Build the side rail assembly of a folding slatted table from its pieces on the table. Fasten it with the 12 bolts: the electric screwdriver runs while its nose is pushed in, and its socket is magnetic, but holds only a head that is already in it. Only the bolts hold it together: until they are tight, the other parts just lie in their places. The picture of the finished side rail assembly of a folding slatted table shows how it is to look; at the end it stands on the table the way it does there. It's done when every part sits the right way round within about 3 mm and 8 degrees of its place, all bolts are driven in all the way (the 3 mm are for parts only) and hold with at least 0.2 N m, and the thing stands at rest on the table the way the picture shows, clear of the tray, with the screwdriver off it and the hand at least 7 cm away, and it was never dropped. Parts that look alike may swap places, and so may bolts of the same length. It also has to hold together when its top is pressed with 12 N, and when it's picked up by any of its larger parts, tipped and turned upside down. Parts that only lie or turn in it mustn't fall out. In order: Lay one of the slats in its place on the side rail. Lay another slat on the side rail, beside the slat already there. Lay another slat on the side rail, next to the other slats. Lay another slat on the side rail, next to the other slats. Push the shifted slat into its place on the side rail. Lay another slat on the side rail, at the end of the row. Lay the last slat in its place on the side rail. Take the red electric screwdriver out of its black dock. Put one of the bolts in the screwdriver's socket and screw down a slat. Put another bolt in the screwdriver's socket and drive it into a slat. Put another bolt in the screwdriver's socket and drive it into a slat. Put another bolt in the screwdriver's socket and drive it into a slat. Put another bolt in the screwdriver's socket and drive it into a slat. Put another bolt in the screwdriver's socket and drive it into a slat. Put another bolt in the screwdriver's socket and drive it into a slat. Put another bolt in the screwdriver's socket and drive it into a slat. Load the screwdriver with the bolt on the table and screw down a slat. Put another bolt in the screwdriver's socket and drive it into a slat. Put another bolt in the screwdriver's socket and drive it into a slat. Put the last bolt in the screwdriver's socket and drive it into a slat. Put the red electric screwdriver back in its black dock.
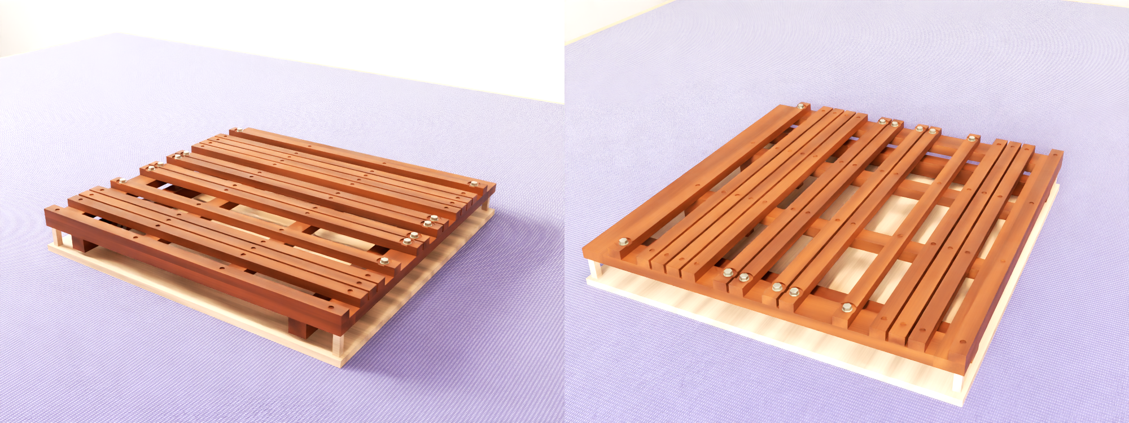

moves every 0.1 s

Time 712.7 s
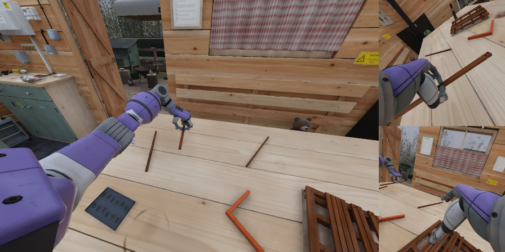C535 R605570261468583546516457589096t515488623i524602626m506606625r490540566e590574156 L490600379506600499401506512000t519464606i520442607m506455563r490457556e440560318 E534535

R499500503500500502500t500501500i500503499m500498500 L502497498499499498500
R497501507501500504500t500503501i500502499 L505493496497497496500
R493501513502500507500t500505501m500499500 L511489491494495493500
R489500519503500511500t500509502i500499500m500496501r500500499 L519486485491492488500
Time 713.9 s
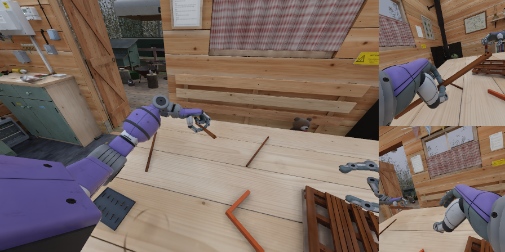C535 R594570292433550554537459584054t515513624i524582625m506583626r490540565e595586182 L519584362555578470418546466000t519464606i520443607m506455563r490457556e438579309 E534535

R484501530504500516500i500497500m500495500 L528487477482492486500
R484501529504500516500t500505500i500497500m500498500 L529488478482492486500
R484500530504500516500t501515498i500491500m500494499r500500498 L529487478482493486500
R483500531504499516500t502530493i499485498m500487497r500500497 L529486478481494487500
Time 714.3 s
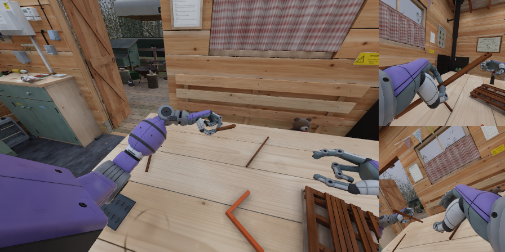C535 R587570305423530556545464582046t515518624i524579625m506579625r490540565e589593194 L532578352573556460432549445000t519464606i520443607m506455563r490457556e441589302 E534535

R483500530503499515500t502530492i499484497m500485496r500500497 L529487479481495488500
R484501529503499515500t503533487i498480495m499481494r500500497 L529488478481495488500
R483502527503499514500t501516494i499488497m499488497r500500497 L529488477481496488500
R482501525503499511500t501508497i499491498m500491498r500500497 L529487476480497488500
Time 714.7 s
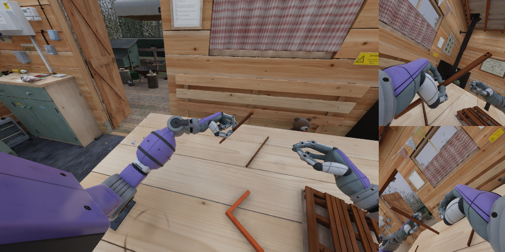C535 R579569317417510555550471582000t518553614i522560622m506559620r490540561e582597206 L545571342584530454445542428000t519464606i520443607m506455563r490457556e447596295 E534535

R482501521502500508500t500497503i500495500m500498502r500500497 L527487476480498488500
R482501518501500505500t498475509i502506503m501509505r500500506 L527488476481499488500
R484501514r500499506 L522490480484499491500
R486500511500500501500t498480506r500500506 L517493486488499494500e509506491
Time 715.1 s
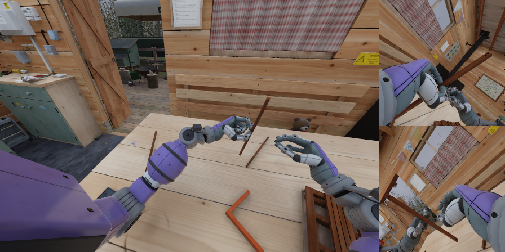C535 R572569325416502554552474581014t516535623i524564625m506564624r490540564e577599212 L556565333587503451452529417000t519464606i520443607m506455563r490457556e454601288 E534535

R486501510 L509495492493500496500
R486501509 L504498497
R487501508
R489501506
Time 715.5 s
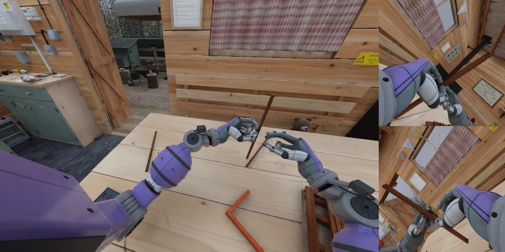C535 R566570328416501554552474581024t515527624i524566625m506566625r490540566e575600215 L559564331587497451453526415000t519464606i520443607m506455563r490457556e456602287 E534535

R493500504
hold
hold
hold
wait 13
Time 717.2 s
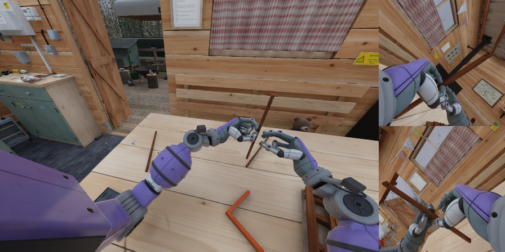C535 R565570329416501554552474581024t515527624i524566625m506566625r490540566e574600216 L559564331587497451453526415000t519464606i520443607m506455563r490457556e456602287 E534535

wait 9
Lt500493497
hold
hold
Lt500493496
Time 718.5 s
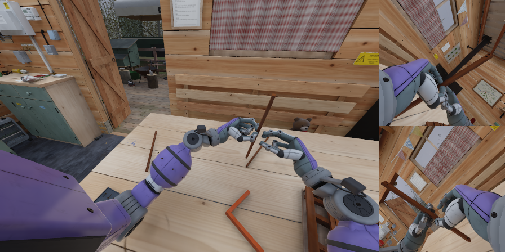C535 R565570329416501554552474581024t515527624i524566625m506566625r490540566e574600216 L559564331587497451453526415000t519464606i520443607m506455563r490457556e456602287 E534535

hold
hold
hold
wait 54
Lt501493497
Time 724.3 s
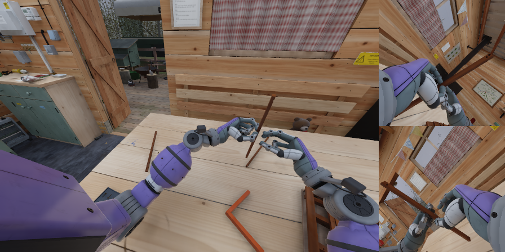C535 R565570329416501554552474581024t515527624i524566625m506566625r490540566e574600216 L559564331587497451453526415000t519464606i520443607m506455563r490457556e456602287 E534535

hold
hold
hold
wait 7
Li500507496
